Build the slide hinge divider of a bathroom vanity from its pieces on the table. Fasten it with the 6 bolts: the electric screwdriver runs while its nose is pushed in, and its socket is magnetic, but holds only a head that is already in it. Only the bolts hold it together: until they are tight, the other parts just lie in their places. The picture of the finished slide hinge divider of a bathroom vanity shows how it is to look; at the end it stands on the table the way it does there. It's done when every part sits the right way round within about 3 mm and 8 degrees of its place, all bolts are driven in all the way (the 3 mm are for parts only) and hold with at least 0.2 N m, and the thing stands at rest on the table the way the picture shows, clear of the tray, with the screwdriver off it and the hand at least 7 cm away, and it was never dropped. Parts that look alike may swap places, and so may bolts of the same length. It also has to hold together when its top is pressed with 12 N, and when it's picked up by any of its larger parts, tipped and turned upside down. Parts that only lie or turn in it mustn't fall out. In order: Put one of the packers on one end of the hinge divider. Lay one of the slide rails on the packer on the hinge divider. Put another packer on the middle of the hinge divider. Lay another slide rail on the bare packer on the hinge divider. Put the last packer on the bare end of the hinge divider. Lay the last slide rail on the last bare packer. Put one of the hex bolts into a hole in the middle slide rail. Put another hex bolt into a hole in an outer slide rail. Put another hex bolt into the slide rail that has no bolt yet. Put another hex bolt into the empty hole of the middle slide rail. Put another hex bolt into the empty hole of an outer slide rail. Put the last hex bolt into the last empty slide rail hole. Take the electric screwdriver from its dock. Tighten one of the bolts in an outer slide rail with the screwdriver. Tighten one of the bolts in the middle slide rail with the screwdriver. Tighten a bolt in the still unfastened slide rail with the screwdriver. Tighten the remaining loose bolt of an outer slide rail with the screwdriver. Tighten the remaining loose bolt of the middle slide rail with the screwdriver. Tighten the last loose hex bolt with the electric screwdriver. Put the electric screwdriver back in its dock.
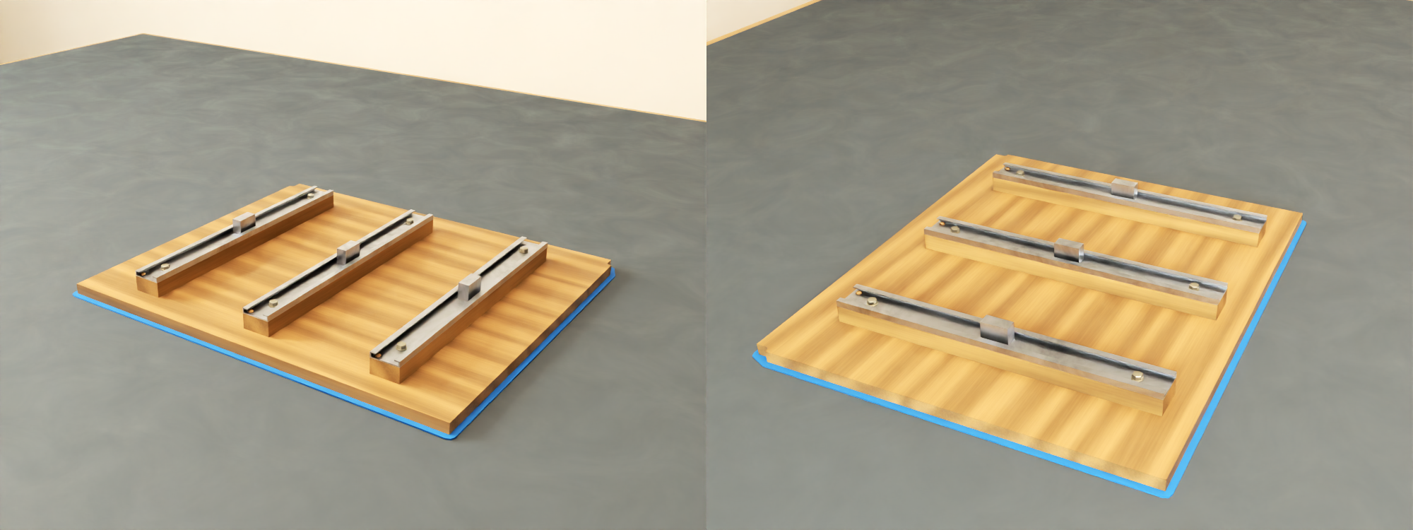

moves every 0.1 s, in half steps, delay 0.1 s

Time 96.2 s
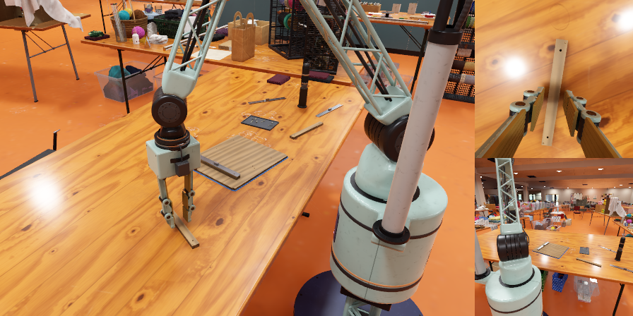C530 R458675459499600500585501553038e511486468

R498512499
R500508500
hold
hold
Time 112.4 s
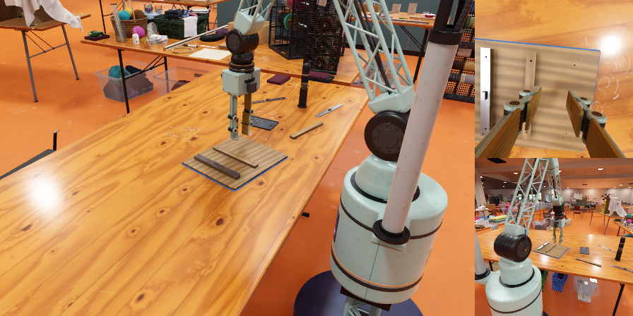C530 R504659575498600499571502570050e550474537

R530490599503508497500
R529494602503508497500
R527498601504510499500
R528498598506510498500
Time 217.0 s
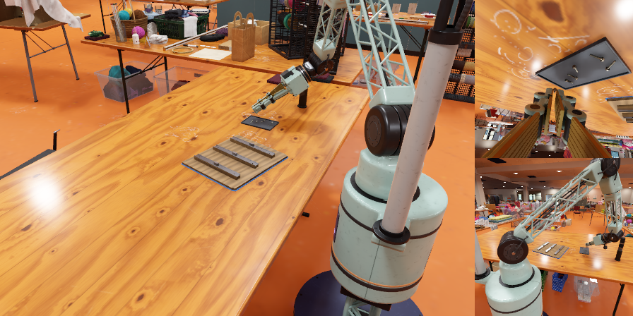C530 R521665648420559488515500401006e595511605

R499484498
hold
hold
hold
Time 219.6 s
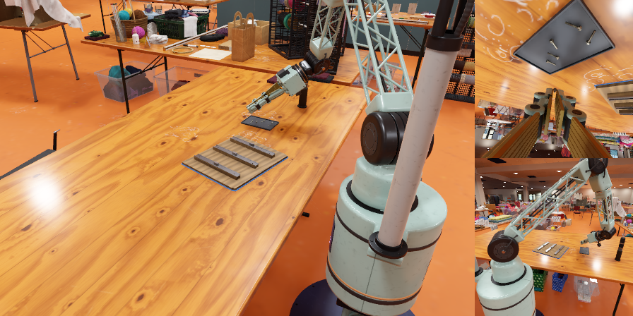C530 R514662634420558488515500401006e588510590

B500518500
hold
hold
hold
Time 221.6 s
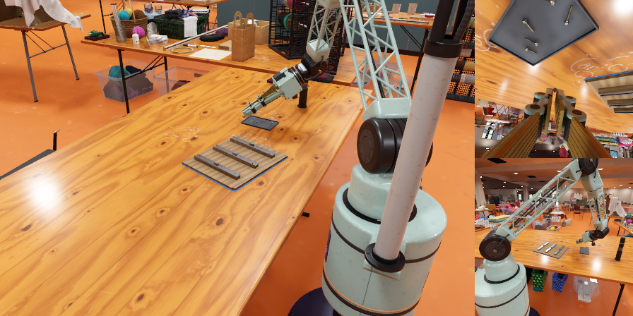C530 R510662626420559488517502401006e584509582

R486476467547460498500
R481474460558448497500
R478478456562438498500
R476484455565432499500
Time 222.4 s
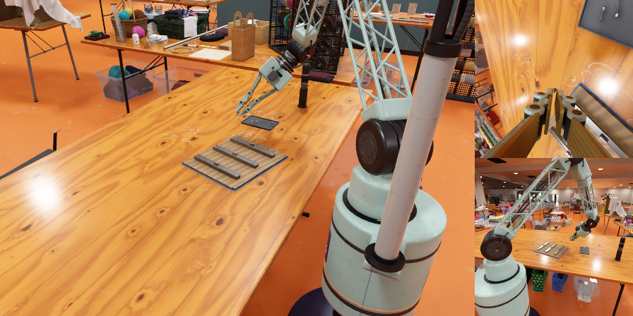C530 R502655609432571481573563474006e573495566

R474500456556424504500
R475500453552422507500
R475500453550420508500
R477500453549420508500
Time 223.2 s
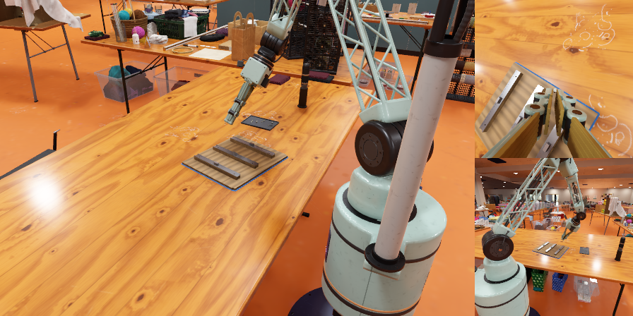C530 R492656588453583471508537592006e556488551

R478516455536414514500
R476524455532418515500
R476528457526422515500
R482526468519440513500
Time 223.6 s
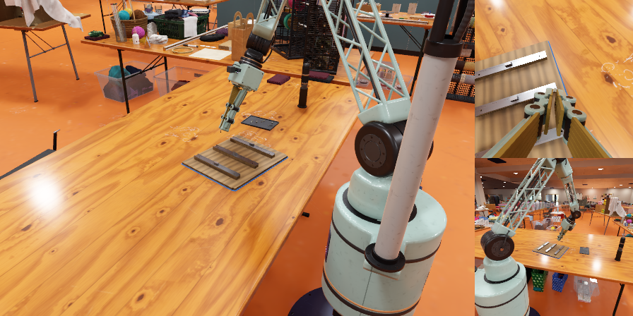C530 R488659580463587467452513587006e549488548

R489518478511462509500
R495508489506482505500
R499502496502494501500
hold
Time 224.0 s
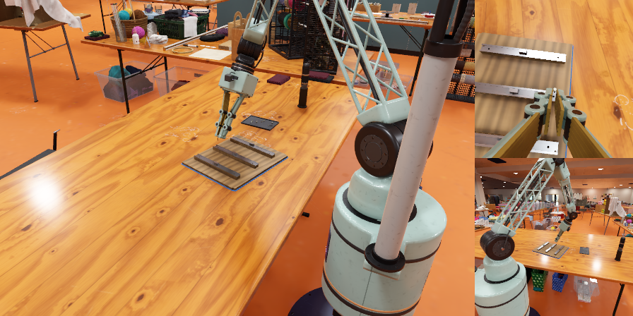C530 R484664575469588464426501567006e544490548

hold
hold
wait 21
R500504500
R501508502
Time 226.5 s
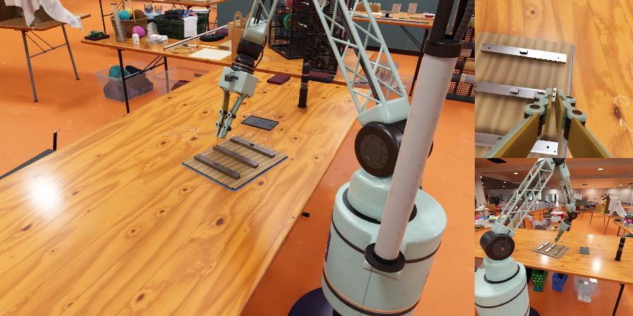C530 R484664575469588464425501567006e544490548

R501512502
R502512501
R502510499
R500510500
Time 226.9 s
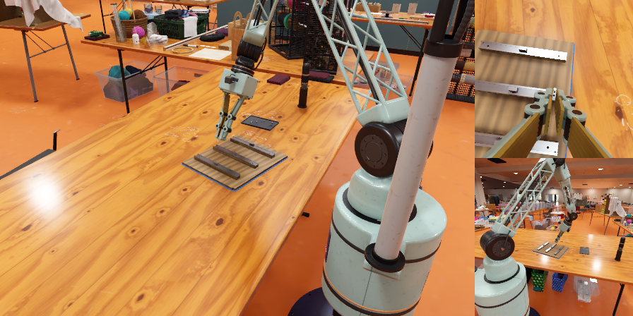C530 R485666575469588464425501567006e543492550

R499512502
R499512502499500498500
R498510501
R500510500
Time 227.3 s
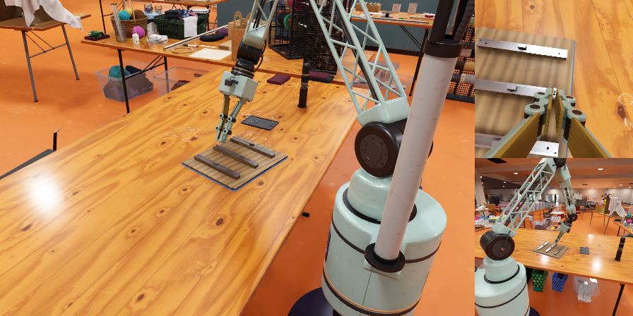C530 R484668575469588464425502567006e542493551

R500510500
R500510500
R500510500
R500506500
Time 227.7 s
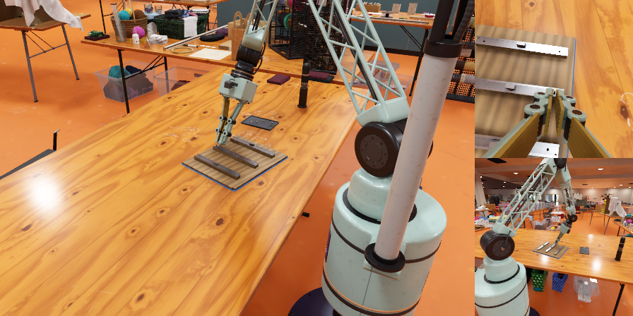C530 R484670575470588464425502567006e541494552

R500504500
hold
R500502500
R500502500
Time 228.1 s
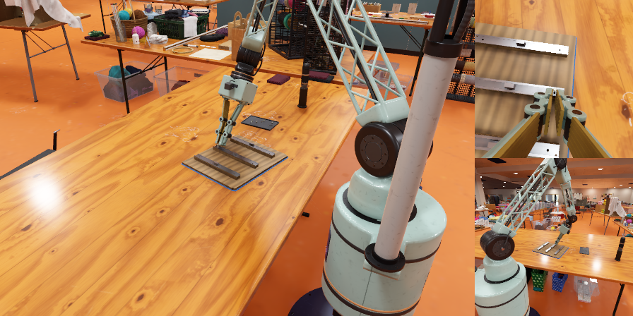C530 R484671575469588464425502567006e541495553

R500504500
hold
R500502500
R500504500
hold
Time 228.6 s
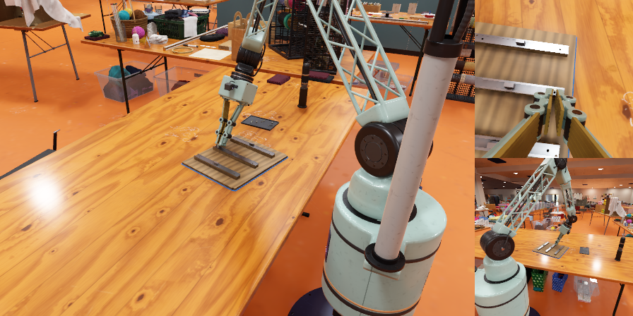C530 R485672575469588464425501567006e541495553

R500500500
hold
hold
hold
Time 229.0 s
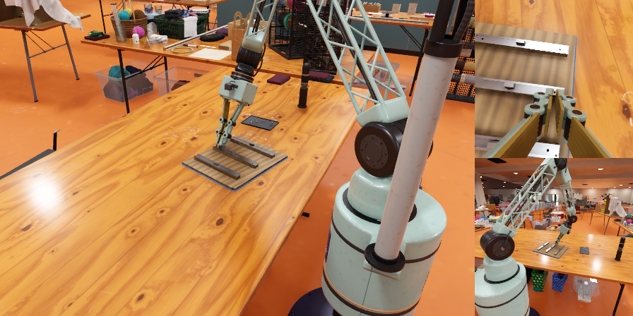C530 R485672575469588464425501567006e541495553

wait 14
R500498500
R500496500
R500496500
R500496500
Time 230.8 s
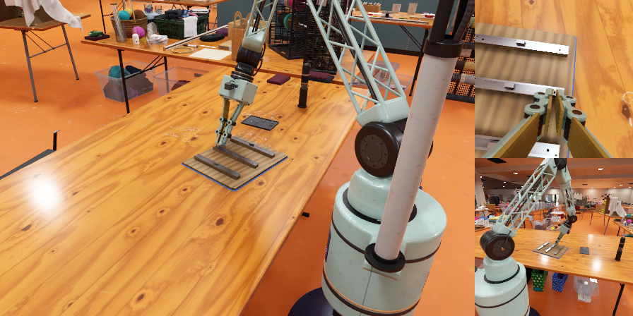C530 R485671575469588464425501567006e541495553

hold
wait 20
R498502501
R498502499
R498502499
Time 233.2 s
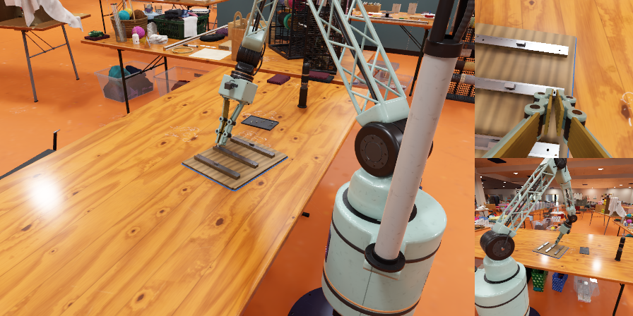C530 R484671575469588464425502567006e541495553

hold
R500502500
R502504499
hold
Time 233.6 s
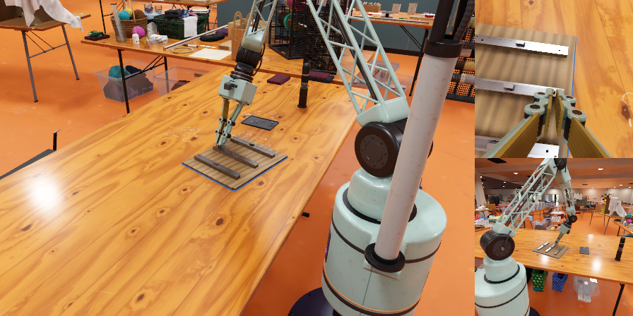C530 R484672575470588464425502567006e540495553

R501504502
R500500500
hold
hold
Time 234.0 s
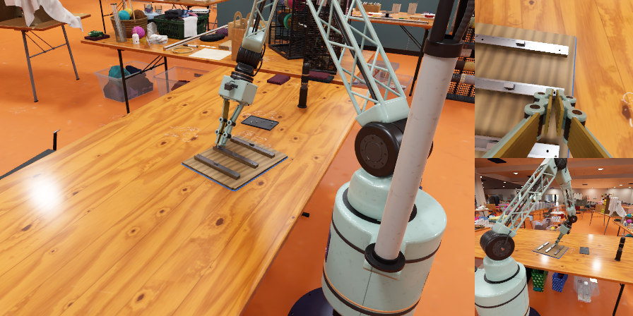C530 R484672575469588464425502567006e541495553

hold
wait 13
R500498500
R500496500
R500494500
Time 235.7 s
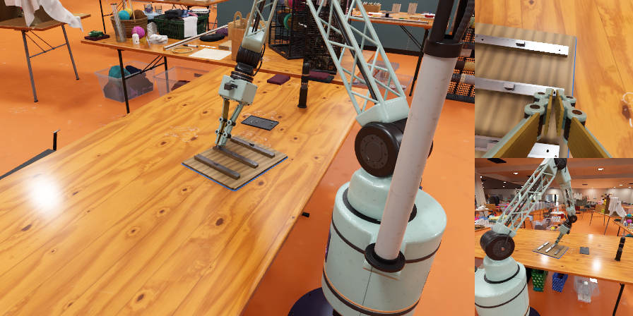C530 R484672575469588464425502567006e541495553

hold
R500496500
R500498500
hold
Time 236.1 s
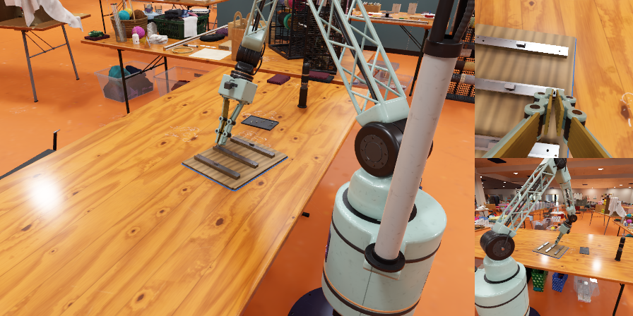C530 R484671575470588464425502567006e541494552

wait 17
R501502502
R502504501
R502504501
R501502502
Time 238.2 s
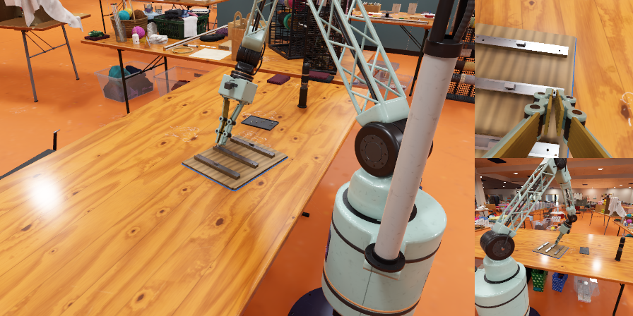C530 R485671575469588464425502567006e541495553

R498502501
R498504501
hold
R500502500
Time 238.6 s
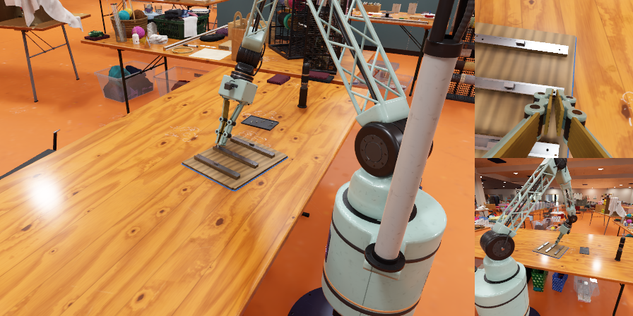C530 R484672575470588464425502567006e541495553

R500502500
R500504500
R500504500
hold
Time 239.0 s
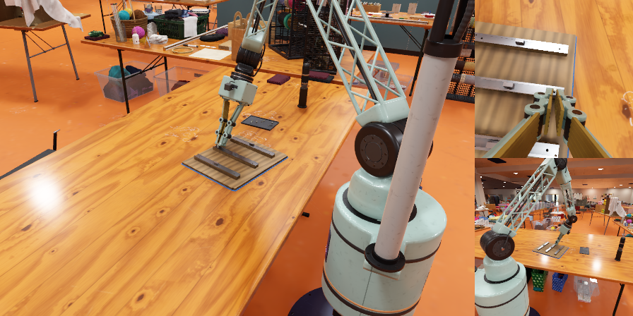C530 R484672575469588464425502567006e540496554

R500502500
R500504500
hold
R500502500
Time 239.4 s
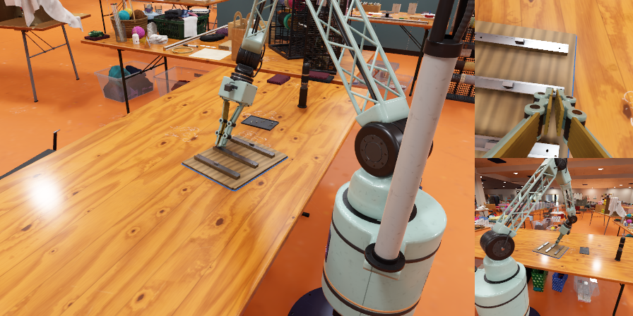C530 R484673575469588464425502567006e540496554

R500500500
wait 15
R500500500500500500514
R500500500500500500507
hold
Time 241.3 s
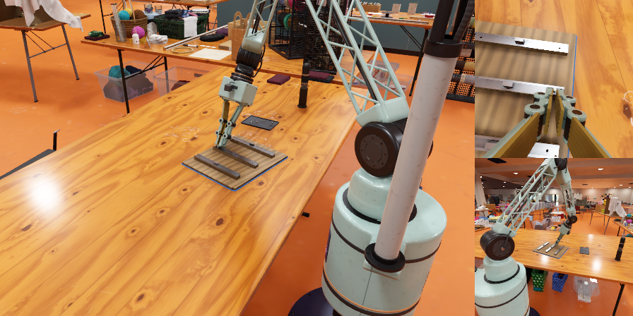C530 R484673575469588464425501567006e540496554

hold
hold
R500500500
hold
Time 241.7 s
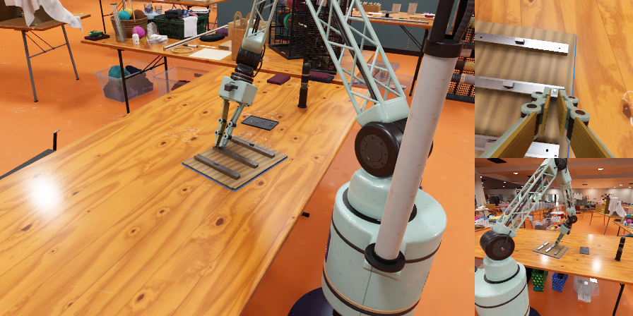C530 R484673575469588464425501567013e540496554

R500496500
R500490500
R501478502
R504462505
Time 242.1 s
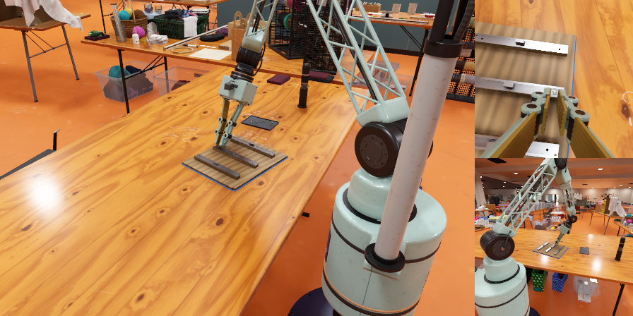C530 R484670575469588464426501567013e541494552

R506460506
R506468505
R502484501
hold
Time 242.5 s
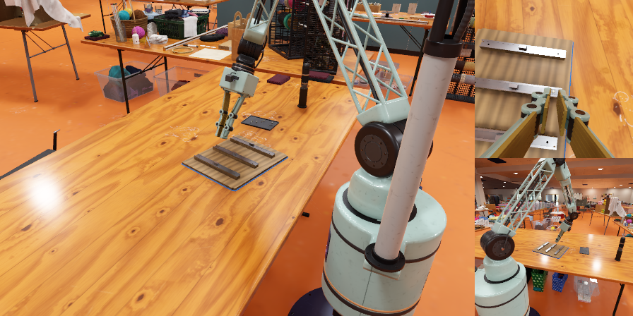C530 R485664577469588464426501567013e544491549

hold
R500500500
hold
hold
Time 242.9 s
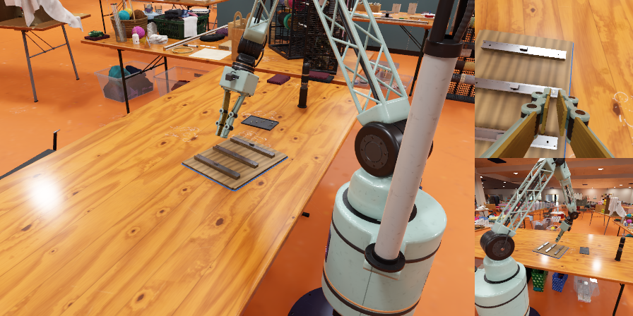C530 R485663577469588464425501567013e544490549

hold
hold
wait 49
R501500502501498498523
R504496507503496495500
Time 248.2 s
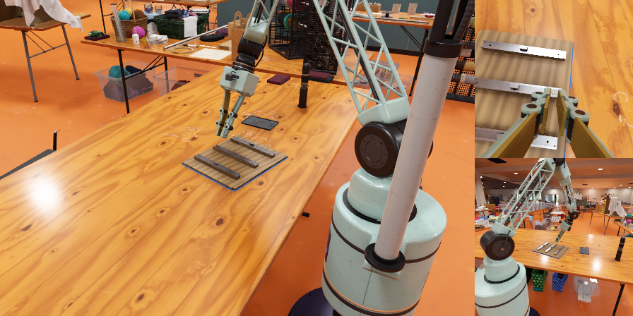C530 R486663577470588464425502567013e544490549

R507490515505494490500
R515486527511490480500
R519484536517486472500
R526484542522484464500
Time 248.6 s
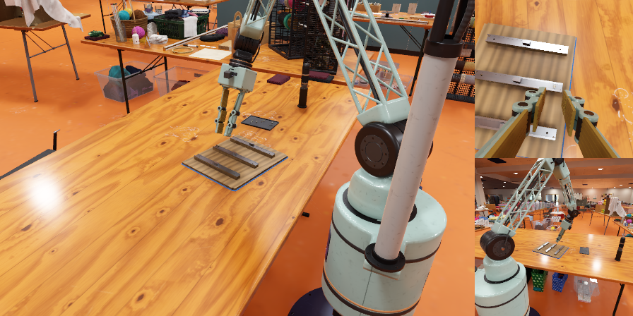C530 R487661580478592466423505563037e543489547

R531486545526482461500
R529490546529482458500
R529496548533484458500
R529500546536484460500
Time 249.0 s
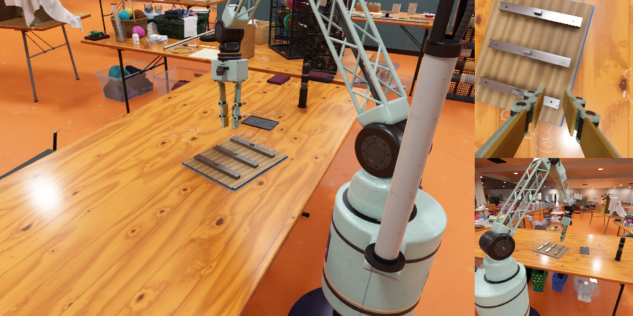C530 R493658590505598481418515555036e536488540

R528502544536484460500
R526504542538484461500
R526504544541482464500
R528502544543480468500
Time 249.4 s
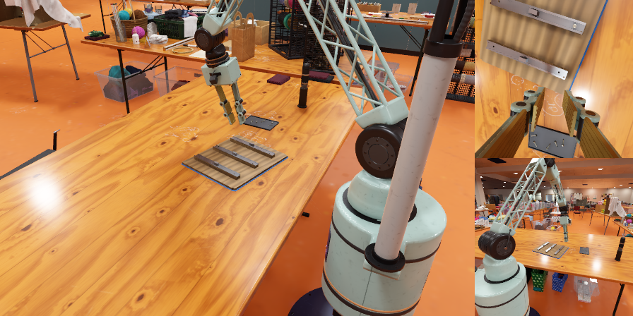C530 R500658600534593510417525550036e523491534

R529502546543478470500
R529504548542478474500
R529504548542476479500
R531502547539474484500
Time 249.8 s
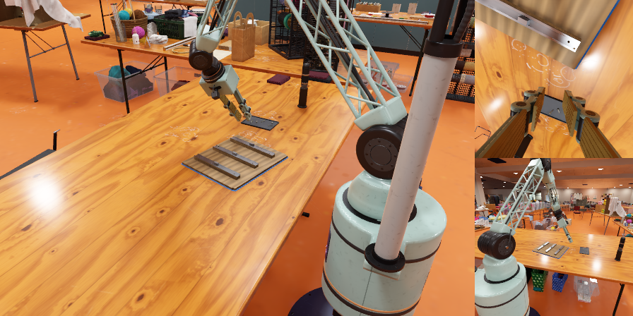C530 R505659609545581537415527546036e517494532

R529502546536474489500
R529506546532474496500
R527512546528474504500
R529514548524476509500
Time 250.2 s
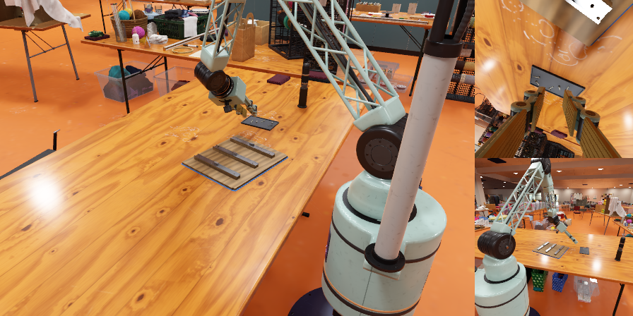C530 R511659619541565563409523536036e513497533

R525522549519478515500
R527528546516480518500
R523536541510484518500
R517540535505488517500
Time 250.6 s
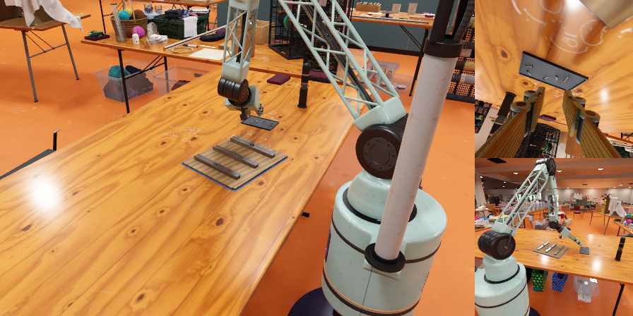C530 R518665630522559578403507523036e519502546

R510534524502492512500
R506524513
R504510505
hold
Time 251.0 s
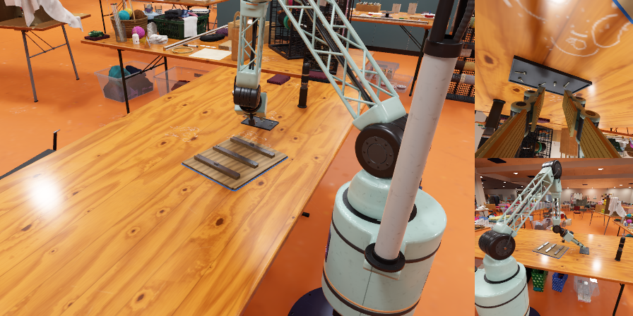C530 R520671635515559579402500519036e520506552

hold
hold
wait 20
R500502500500500500476
R501504504
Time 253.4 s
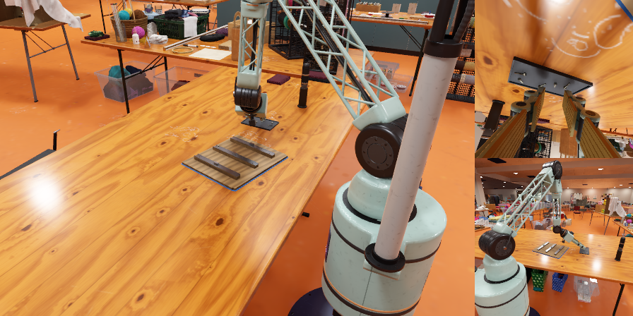C530 R520671635515559579402500518036e520506552

R503506510
R502508512
R500508513
R500506508
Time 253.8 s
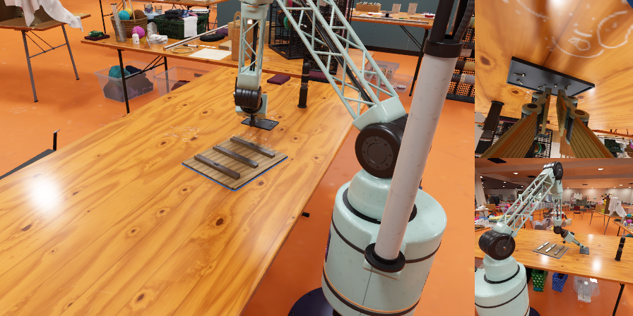C530 R521673637515559579402500518012e521508554

R501504502
R502504499
R502506501
R501506502
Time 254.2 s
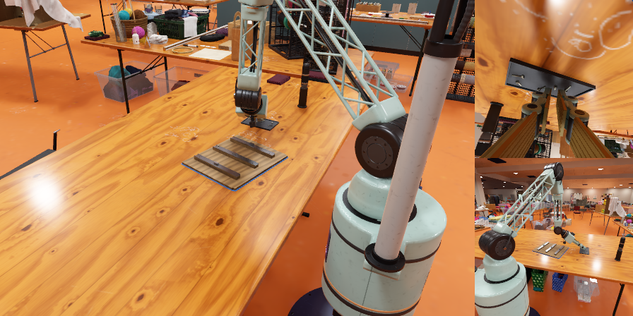C530 R521674638515559579402500518012e520509556

R500504500
R500504500
hold
R498504501
